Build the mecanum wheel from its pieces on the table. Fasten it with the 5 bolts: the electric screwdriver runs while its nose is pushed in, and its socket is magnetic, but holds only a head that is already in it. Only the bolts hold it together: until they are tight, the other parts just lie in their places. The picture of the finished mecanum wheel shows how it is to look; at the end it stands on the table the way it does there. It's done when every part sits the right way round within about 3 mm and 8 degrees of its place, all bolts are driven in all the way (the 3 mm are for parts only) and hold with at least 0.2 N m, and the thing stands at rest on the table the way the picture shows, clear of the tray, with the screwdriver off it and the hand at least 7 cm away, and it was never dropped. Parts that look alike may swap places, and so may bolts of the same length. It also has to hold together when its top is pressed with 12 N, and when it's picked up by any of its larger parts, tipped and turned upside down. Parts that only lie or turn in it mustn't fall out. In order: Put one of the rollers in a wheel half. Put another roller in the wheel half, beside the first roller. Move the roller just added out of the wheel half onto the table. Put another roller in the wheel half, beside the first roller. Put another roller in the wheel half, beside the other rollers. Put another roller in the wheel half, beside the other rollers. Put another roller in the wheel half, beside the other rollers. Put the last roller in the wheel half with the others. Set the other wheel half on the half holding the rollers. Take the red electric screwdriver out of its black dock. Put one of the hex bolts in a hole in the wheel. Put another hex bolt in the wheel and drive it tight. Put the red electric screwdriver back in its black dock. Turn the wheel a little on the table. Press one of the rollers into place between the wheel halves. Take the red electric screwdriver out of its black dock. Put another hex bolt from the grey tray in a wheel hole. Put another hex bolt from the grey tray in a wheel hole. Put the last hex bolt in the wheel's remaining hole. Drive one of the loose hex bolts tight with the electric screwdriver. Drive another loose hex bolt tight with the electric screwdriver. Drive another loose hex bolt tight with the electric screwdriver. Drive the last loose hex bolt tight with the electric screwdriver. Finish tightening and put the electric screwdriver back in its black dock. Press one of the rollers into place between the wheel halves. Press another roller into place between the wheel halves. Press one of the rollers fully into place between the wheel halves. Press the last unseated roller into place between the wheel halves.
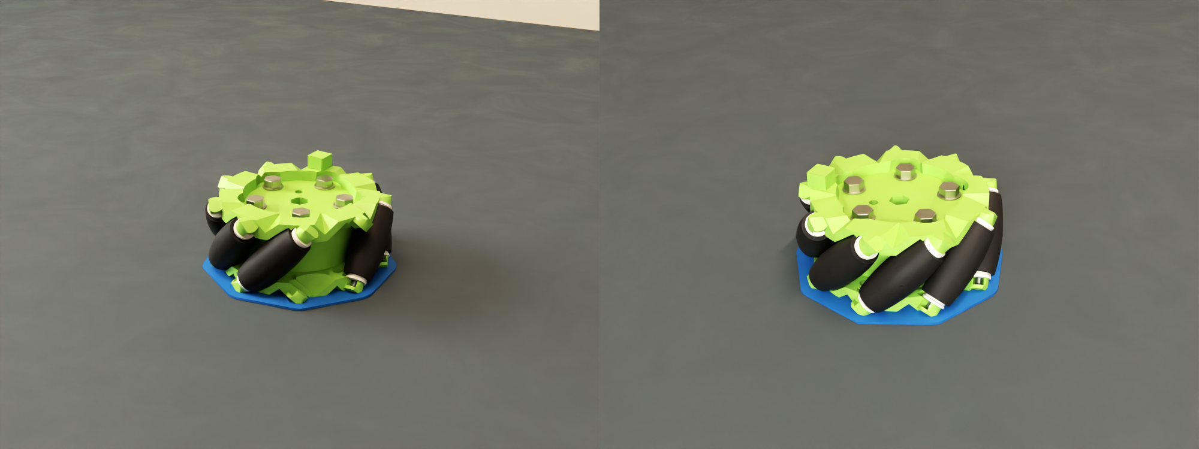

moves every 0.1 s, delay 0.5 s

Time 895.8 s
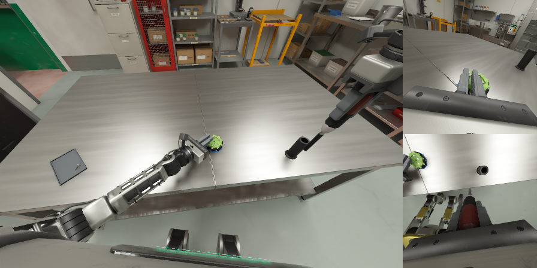C550 R585555312500600500597500522030e626517255 L512617346569513571571500430008e423597257 E505550

L500502500
L500503500
L501503500
L501502500
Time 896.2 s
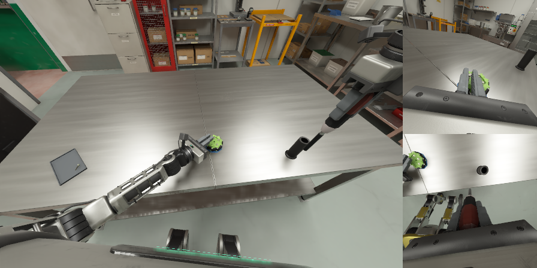C550 R585555312500600500597500522030e626517255 L512617346569513571571500430008e423597257 E505550

hold
hold
hold
hold
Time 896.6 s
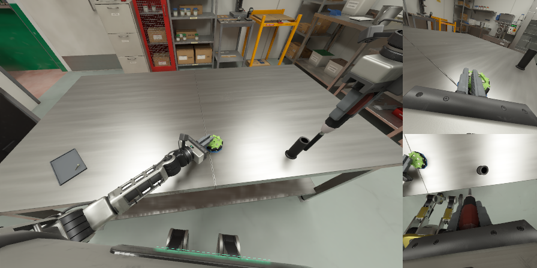C550 R585555312500600500597500522030e626517255 L512618346569513571571500430008e424597256 E505550

hold
hold
hold
L500500500500500500514
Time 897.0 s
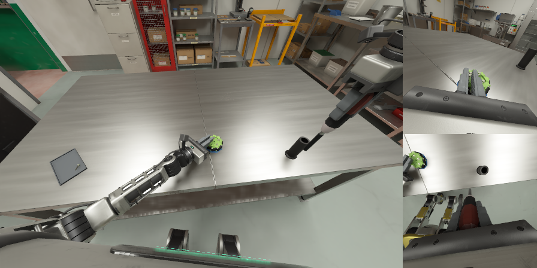C550 R585555312500600500597500522030e626517255 L512618346569513571571500430008e424598256 E505550

L500500500500500500507
hold
hold
hold
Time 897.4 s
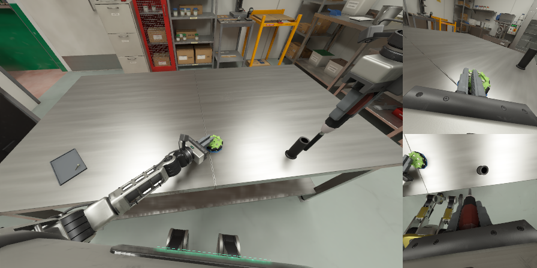C550 R585555312500600500598500522030e626517255 L512618346569513571571500430008e424598256 E505550

L500500500
hold
hold
hold
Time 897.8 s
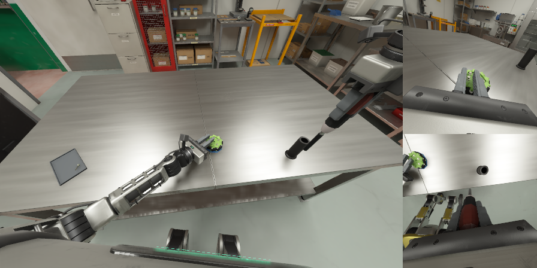C550 R585555312500600500597500522030e626517255 L512618346569513571571500430015e424598256 E505550

hold
hold
hold
hold
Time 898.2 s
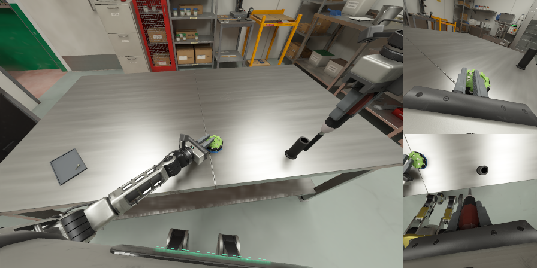C550 R585555312500600500597500522030e626517255 L512618346569513571571500430015e424598256 E505550

hold
hold
hold
hold
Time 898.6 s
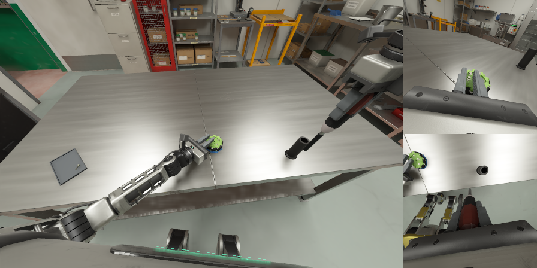C550 R585555312500600500597500522030e626517255 L512618346569513571571500430015e424598256 E505550

hold
hold
hold
hold
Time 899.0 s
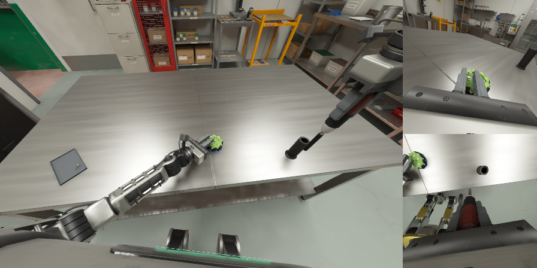C550 R585555312500600500597500522030e626517255 L512618346569513571571500430015e424598256 E505550

hold
hold
hold
hold
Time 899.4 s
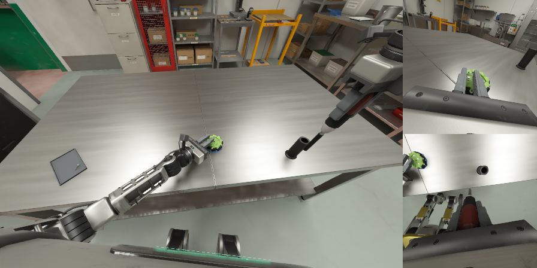C550 R585555312500600500597500522030e626517255 L512618346569513571571500430015e424598256 E505550

hold
hold
hold
hold
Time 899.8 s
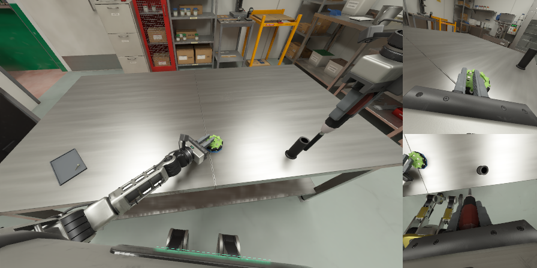C550 R585555312500600500597500522030e626517255 L512618346569513571571500430015e424598256 E505550

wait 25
L500497500
L500493500500501500500
L501487500501502501500
L502482499502505501505
L502480498503511503500
L501482497503516506503
L494488496502520509500
L485495496500522512500
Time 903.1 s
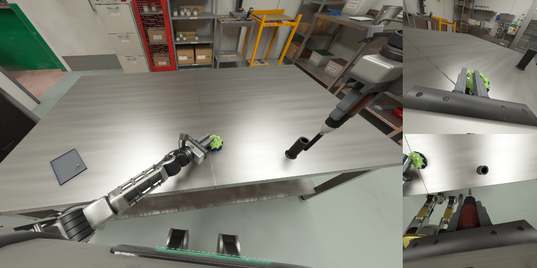C550 R585555312500600500597500522030e626517255 L512617346570513571571500430015e423597257 E505550

L472503499497519516500
L462508501495514518500
L454510502493509517500e479438524
L451511503492505516500
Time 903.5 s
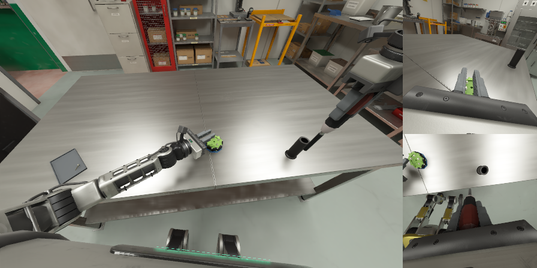C550 R585555312500600500597500522030e626517255 L513609345578514560560507420015e413588269 E505550

L450510505492501516500
L451509505492499515500
L451507505491497514500
L451507505491495513500
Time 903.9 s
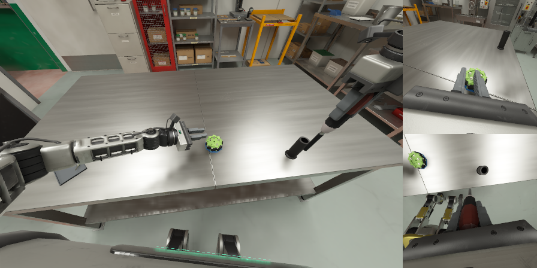C550 R585555312500600500598500522030e626517255 L503609344586534537535514407018e400563286 E505550

L450504504492494513500
L449503502492493512500
L449502501492492512500e493477492
L448503499491490511500e490485488
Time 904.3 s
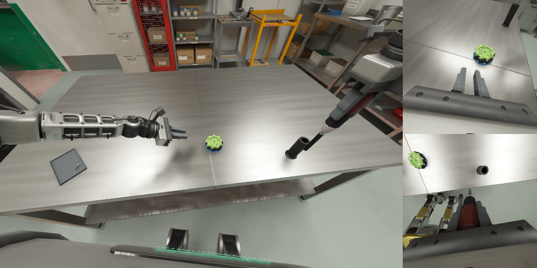C550 R585555312500600500598500522030e626517255 L482613346577556529529510405018e394542290 E505550

L449503497491489510500e488489485
L450502495492489510500e488493484
L451502493492488510500e487497481
L451501491492487509500e485502477
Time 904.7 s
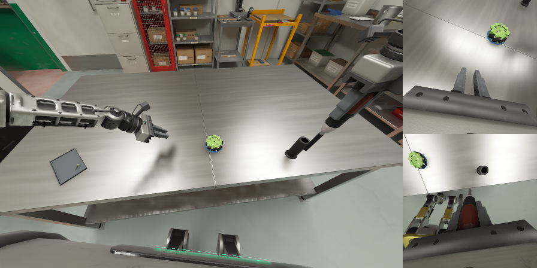C550 R585555312500600500597500522030e626517255 L457615347561574527538503407018e390526288 E505550

L451500490492487508500e484505475
L451500488492486508500e485508474
L453501484492485508500e487509473
Re500502500 L455500482492484507500
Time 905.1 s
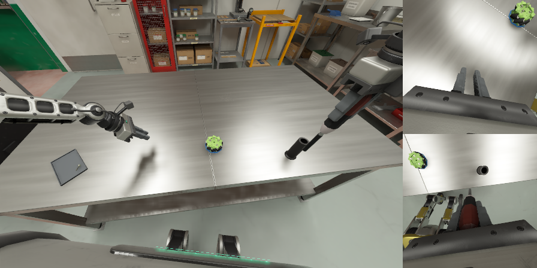C550 R585556312500600500598500522030e627517255 L438617346547584526550499414018e386524282 E505550

L456498481492484507500e489510473
Re500497499 L457498480492483507500
L458502476492482506500e493510476
L460502475492482506500
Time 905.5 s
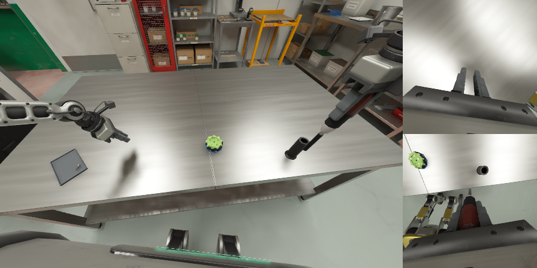C550 R585555312500600500597500522030e627517255 L417617341531592523567496426018e380526272 E505550

L462505470491481505500e495506479
L465503469491480505500
R500500499 L469505468492481505500e497500483
L475506472493483504500
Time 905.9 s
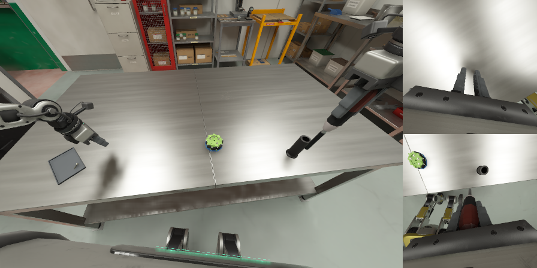C550 R585553312500600500598500522030e626516255 L398614332517597517583496445018e375527260 E505550

L482504479495488503500
L488503486496492502500
L495501494
hold
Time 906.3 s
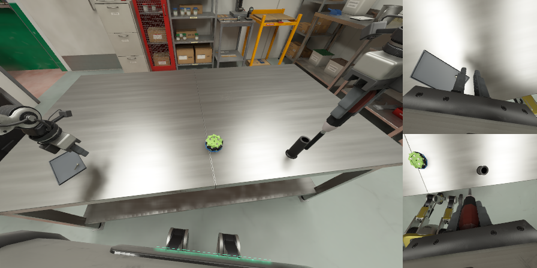C550 R585554312500600500597500522030e626516255 L381616320505600508596497471018e373530251 E505550

hold
hold
hold
hold
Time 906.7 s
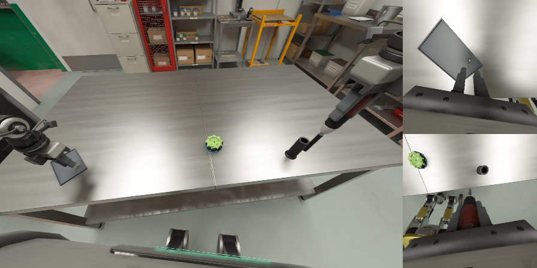C550 R585555312500600500598500522030e627516255 L373619310500600500600500491018e372532246 E505550

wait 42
L499503501
L499507501500500500503
L500512502
L500515502500500500496
L499516503
L499516503
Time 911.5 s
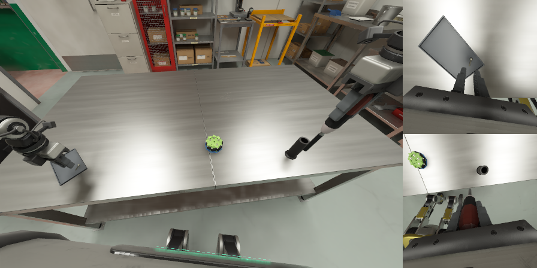C550 R585555312500600500598500522030e626516255 L373619310500600500600500491018e372532246 E505550

L500513501e502502508
L500508500
L501504500
hold
